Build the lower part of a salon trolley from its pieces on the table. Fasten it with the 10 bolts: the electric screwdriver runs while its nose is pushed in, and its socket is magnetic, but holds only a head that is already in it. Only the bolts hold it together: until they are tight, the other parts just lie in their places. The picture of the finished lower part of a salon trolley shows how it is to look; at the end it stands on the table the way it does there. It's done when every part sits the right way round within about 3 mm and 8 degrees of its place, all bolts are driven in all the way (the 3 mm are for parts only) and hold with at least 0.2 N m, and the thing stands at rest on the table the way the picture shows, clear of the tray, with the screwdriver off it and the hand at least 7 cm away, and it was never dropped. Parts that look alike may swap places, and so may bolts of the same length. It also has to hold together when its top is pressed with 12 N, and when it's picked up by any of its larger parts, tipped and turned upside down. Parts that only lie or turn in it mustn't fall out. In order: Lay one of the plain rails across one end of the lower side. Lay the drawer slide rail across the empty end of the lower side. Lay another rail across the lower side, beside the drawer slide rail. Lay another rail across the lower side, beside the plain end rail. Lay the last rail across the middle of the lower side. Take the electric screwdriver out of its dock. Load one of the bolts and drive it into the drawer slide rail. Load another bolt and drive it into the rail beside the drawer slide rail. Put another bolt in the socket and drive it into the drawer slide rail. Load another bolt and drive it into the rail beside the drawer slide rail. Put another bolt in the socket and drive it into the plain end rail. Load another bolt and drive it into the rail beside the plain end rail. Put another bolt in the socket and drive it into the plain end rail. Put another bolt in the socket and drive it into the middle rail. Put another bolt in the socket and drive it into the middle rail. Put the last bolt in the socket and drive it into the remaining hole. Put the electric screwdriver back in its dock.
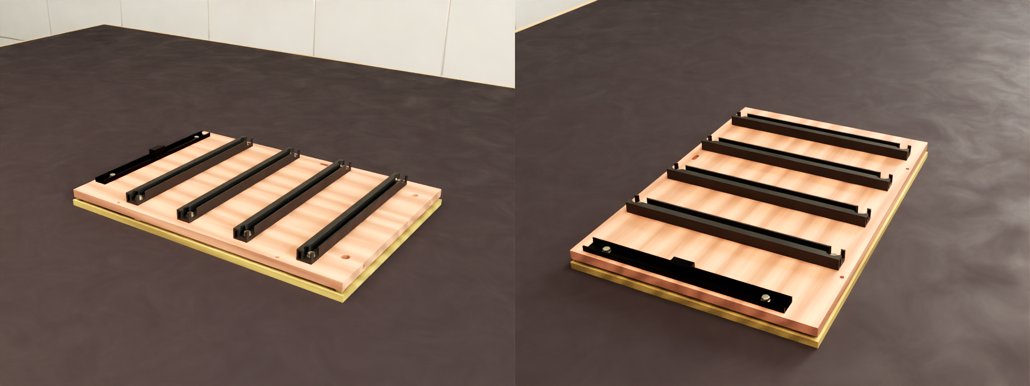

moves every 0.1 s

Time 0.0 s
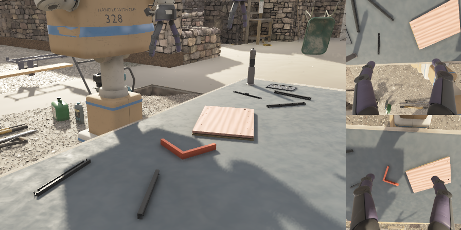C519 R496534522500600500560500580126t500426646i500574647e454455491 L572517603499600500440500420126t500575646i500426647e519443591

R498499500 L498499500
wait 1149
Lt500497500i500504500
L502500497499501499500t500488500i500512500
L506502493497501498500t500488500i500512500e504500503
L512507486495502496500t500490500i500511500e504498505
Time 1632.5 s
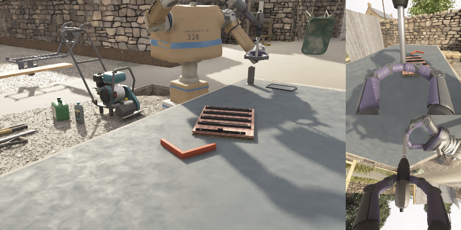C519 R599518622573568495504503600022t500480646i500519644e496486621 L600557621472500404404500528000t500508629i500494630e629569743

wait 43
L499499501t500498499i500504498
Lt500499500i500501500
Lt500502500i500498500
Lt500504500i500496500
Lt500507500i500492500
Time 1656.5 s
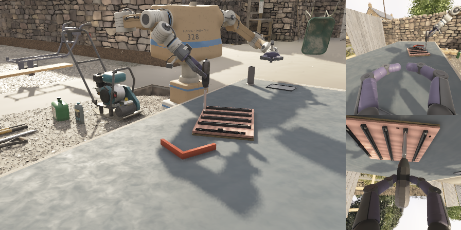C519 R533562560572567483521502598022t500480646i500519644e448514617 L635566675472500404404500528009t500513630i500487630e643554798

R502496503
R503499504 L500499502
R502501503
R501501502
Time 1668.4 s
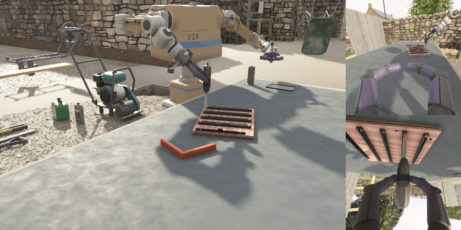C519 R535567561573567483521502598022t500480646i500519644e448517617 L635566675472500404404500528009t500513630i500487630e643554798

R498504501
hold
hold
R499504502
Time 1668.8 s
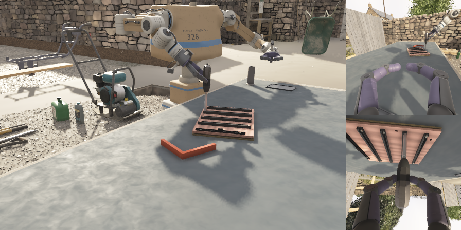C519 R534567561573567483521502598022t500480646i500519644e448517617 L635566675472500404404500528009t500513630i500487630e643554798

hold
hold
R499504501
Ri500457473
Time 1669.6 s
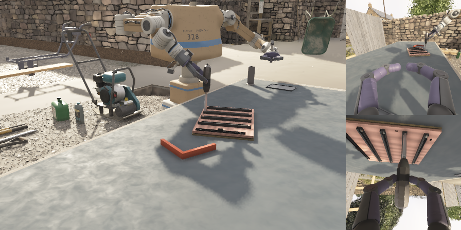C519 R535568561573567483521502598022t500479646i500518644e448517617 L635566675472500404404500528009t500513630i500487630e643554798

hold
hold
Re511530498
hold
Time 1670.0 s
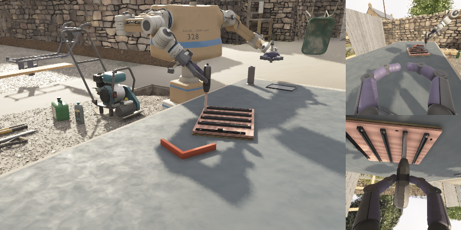C519 R535567561573567483521503598022t500479646i500518644e449519616 L635566675472500404404500528009t500513630i500487630e642553798

hold
Rt500534482i500458474
R499503502i500459476
R499501502501503501500i500459475
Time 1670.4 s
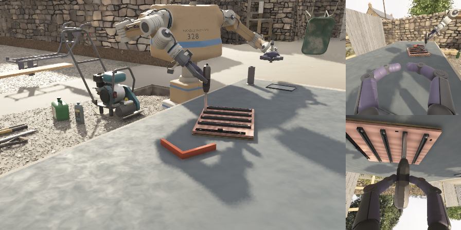C519 R534568561573567483521502598022t500479646i500518644e450524616 L635566675472500404404500528009t500513630i500487630e642553798

R499498502501505501500i500458473
R499497502501507500500i500457473
R499497502
R499498502500501500500
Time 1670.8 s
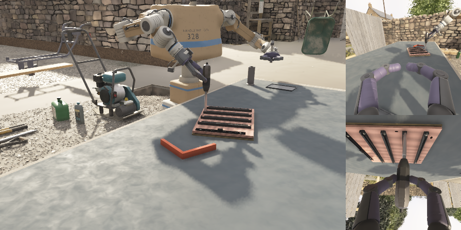C519 R534567561571567478528502596022t500479646i500518644e448524617 L635566675472500404404500528009t500513630i500487630e642553798

R500496501500498500500
R500491501
R500488501500499500500t500534482
R499489502
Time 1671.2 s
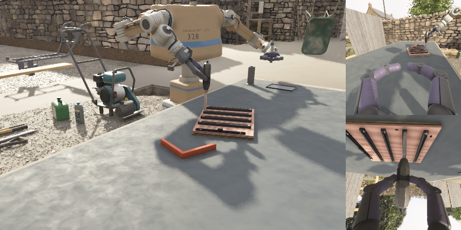C519 R534564561571567480526502597022t500480646i500519644e449523617 L635566675472500404404500528009t500513630i500487630e642553798

hold
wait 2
R500498501
hold
hold
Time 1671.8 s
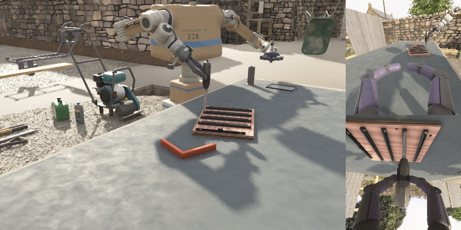C519 R534564561571567480526502597022t500480646i500519644e449523617 L635566675472500404404500528009t500513630i500487630e642553798

hold
hold
hold
hold
hold
hold
hold
hold
hold
hold
hold
hold
hold
hold
hold
hold
Ri500457473
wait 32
Ri500457474
hold
hold
Ri500457473
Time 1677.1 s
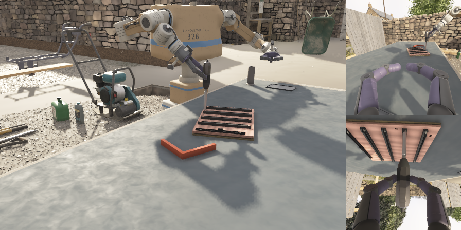C519 R534564561571567480526502597022t500480646i500519645e449523617 L635566675472500404404500528009t500513630i500487630e642553798

hold
hold
hold
hold
hold
hold
hold
hold
hold
hold
hold
hold
hold
hold
hold
hold
hold
hold
hold
hold
hold
hold
hold
hold
hold
hold
hold
hold
hold
hold
hold
hold
hold
hold
hold
hold
hold
hold
Ri500456472
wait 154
Rt500533483
hold
hold
hold
hold
hold
hold
hold
hold
hold
hold
hold
hold
hold
hold
hold
hold
hold
hold
hold
hold
hold
hold
hold
hold
Ri500456471
hold
hold
hold
hold
hold
hold
hold
hold
hold
hold
hold
hold
hold
hold
hold
hold
hold
hold
hold
hold
hold
hold
hold
hold
hold
hold
hold
hold
hold
hold
hold
hold
hold
hold
hold
hold
hold
hold
hold
hold
hold
hold
hold
hold
hold
hold
hold
hold
hold
hold
hold
hold
hold
hold
hold
hold
hold
hold
hold
hold
R500494501
R500488501
R503481508500499500500
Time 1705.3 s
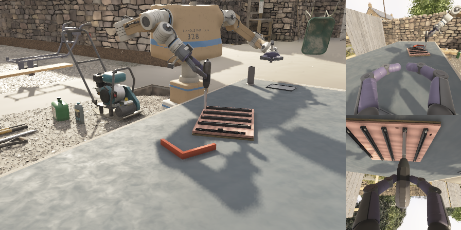C519 R534562561571567480526502597022t500480646i500519645e449522616 L635566675472500404404500528009t500513630i500487630e642553798

R509474517500497500500
R516473528500494500500
R522478538500492500500
R525484544500490500500
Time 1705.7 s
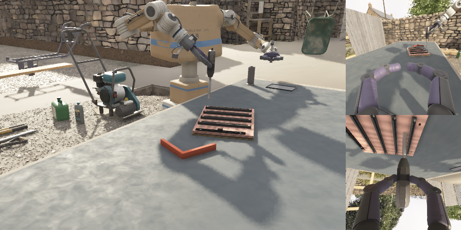C519 R539554569572567484520502598022t500480646i500519645e450519616 L635566675472500404404500528009t500513630i500487630e642553798

R526488546500489499500
R527491547500489499500
R526494547501489499500
R526495548501489500500
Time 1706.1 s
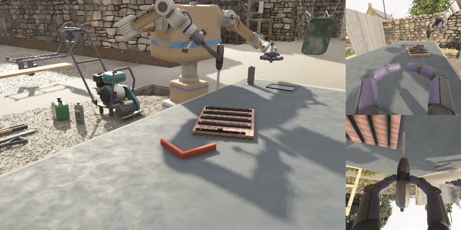C519 R552549591574567496503502600022t500480646i500519645e454520615 L635566675472500404404500528009t500513630i500487630e642553798

R525496547500489500500e517500495
R526495547500489499500
R527493548501489499500
R527492549501489500500
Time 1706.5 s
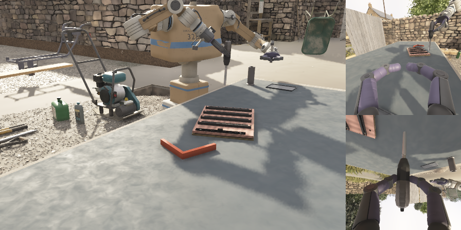C519 R563548611574567508488502599022t500480646i500519645e462520613 L635566675472500404404500528009t500513630i500487630e642553798

R525493547500489500500
R525495546500489499500
R526497546501489499500
R526496546501489499500
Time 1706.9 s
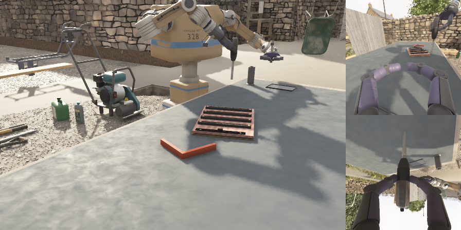C519 R574547631572566519473501596022t500480646i500519645e475520611 L636566675472500404404500528009t500513630i500487630e642553798

R526495548500489499500
R524495547500490500500e537494504
R523495547500490500500
R525494547500489499500
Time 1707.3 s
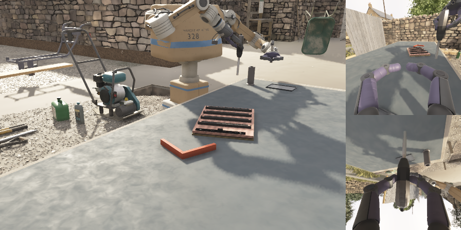C519 R586545651568566530458501591022t500480646i500519645e491518613 L636566675472500404404500528009t500513630i500487630e642553798

R526494545501490499500
R526494543501490499500
R525494544500490499500
R524494544500490499500
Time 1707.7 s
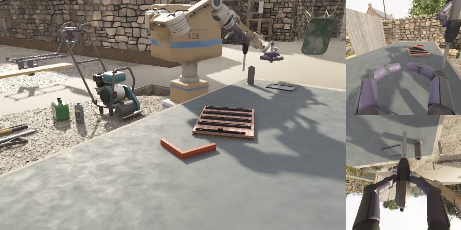C519 R597544671563566541445501583022t500480646i500519645e509516619 L636566675472500404404500528009t500513630i500487630e642553798

R524494545500490499500
R525493546500490499500
R526493547500490499500
R525492545500490499500
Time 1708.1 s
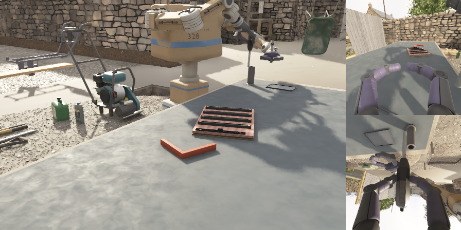C519 R608542690556566550433501574022t500480646i500519645e525512630 L636566675472500404404500528009t500513630i500487630e642553798

R520493538500492499500
R513495527501494499500
R509496519501496499500
R505497511
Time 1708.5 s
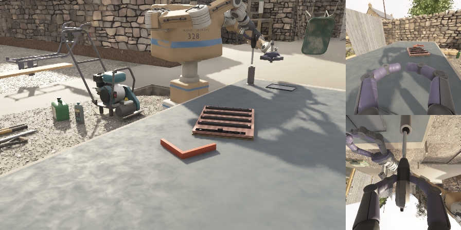C519 R616541703551565556426501567022t500480646i500519645e533509640 L636566675472500404404500528009t500513630i500487630e642553798

hold
hold
hold
hold
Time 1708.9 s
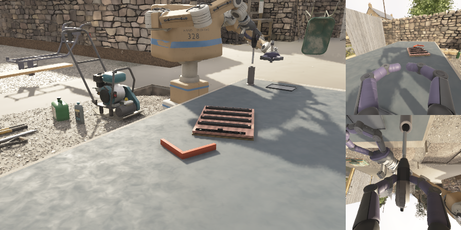C519 R616541705551565556426501567022t500480646i500519645e534509640 L636566675472500404404500528009t500513630i500487630e642553798

hold
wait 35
R497501500
R496504499
R496510499
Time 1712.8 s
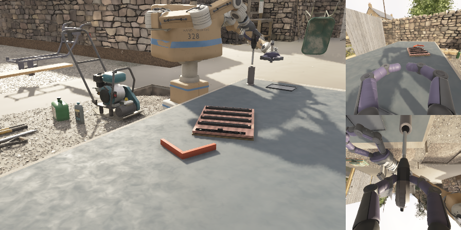C519 R616542704552565556426501567022t500480646i500519645e534510640 L636566675472500404404500528009t500513630i500487630e642553798

R497515500
R497523501
R498530501501499500500
R499532501
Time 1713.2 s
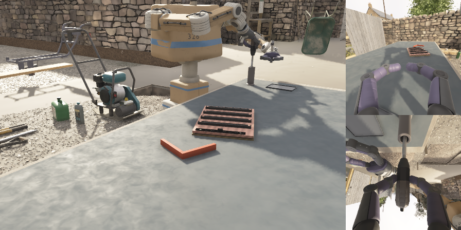C519 R616554705551565557425501566022t500480646i500519645e533517639 L636566675472500404404500528009t500513630i500487630e642553798

R499532500
R499529500500500499500
R499525500
R498520500
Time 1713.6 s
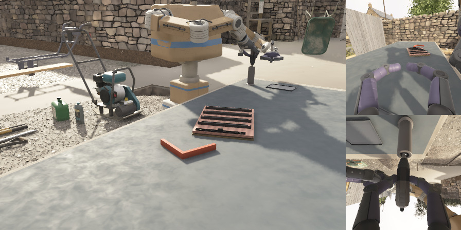C519 R616566705551564557425501566022t500480646i500519645e532526639 L636566675472500404404500528009t500513630i500487630e642553798

R497514501
R497508500
R498504499
hold
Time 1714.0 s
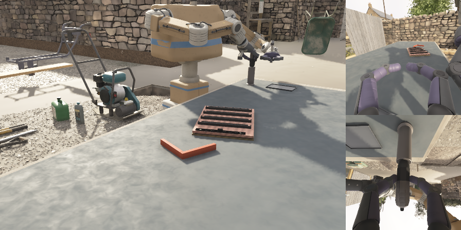C519 R616570704551564557425501566022t500480646i500519645e531529639 L636566675472500404404500528009t500513630i500487630e642553798

Rt500531484i500457473
R499499501t500516494i500477490
Rt500499500i500500501
Rt500498500i500502500
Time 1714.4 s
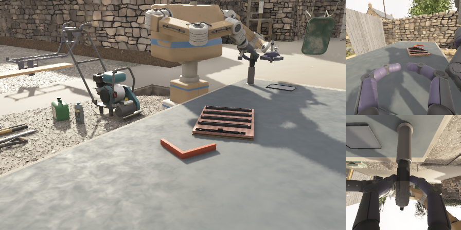C519 R616570705551564557425501566024t500479646i500520645e531529639 L636566675472500404404500528009t500513630i500487630e642553798

Rt500496500i500504500
Rt500490499i500510500
Rt500490499i500512501
Rt500494500i500507501
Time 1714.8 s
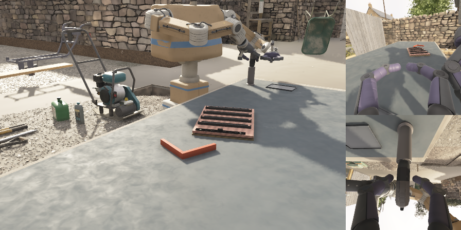C519 R616570705551564557425501566045t500468646i500530646e531530639 L636566675472500404404500528009t500513630i500487630e642553798

hold
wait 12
Rt500497500i500503501
R496495497t500492500i500508501
R492491494
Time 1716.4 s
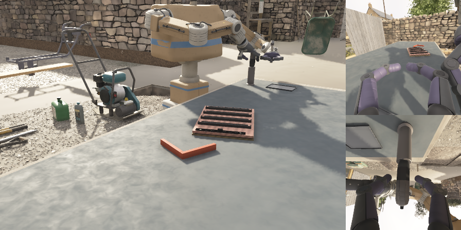C519 R615569704551564557425501566056t500463646i500536647e531529638 L636566675472500404404500528009t500513630i500487630e642553798

R486483487i500505500
R482476481
R479473477
R477472477
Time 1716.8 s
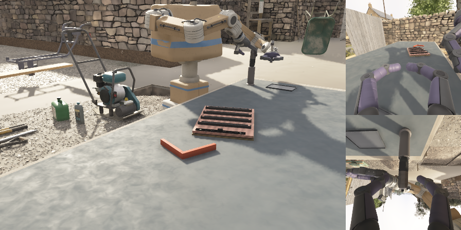C519 R608560695552564557425502567062t500460646i500539647e525526631 L636566675472500404404500528009t500513630i500487630e642553798

R480476480
R485482486
R491490493
R496495498
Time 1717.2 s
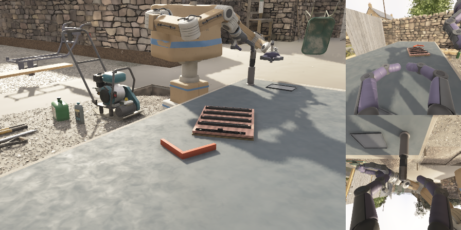C519 R603554690552564557425501566062t500460646i500539647e520522626 L636566675472500404404500528009t500513630i500487630e642553798

hold
hold
R498499500
hold
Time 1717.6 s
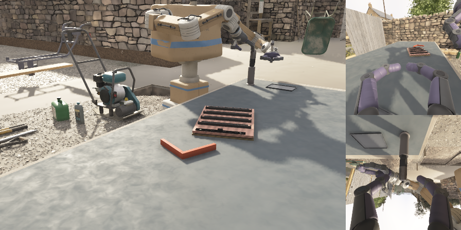C519 R603554690551564557425501566062t500460646i500539647e520522626 L636566675472500404404500528009t500513630i500487630e642553798

hold
hold
hold
hold
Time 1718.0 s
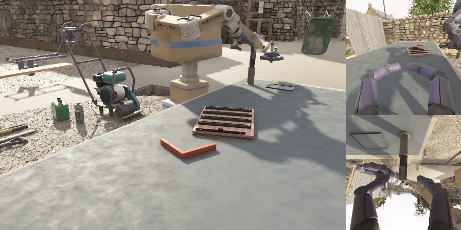C519 R603554690551564557425501566062t500460646i500539647e520522626 L636566675472500404404500528009t500513630i500487630e642553798

done
